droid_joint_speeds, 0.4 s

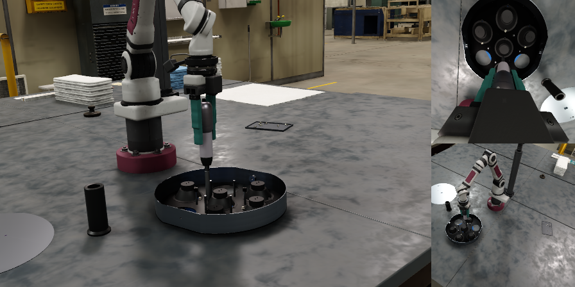R joints 12 21 108 -16 59 -39, 363 -77 160, 0 -1 -100, 21 -98 0, 35. Camera 1169 -741 435, -73 63 -27, 66 75 -5

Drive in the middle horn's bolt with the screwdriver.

[0.00, 0.02, 0.01, 0.01, -0.04, 0.01, 1.00]
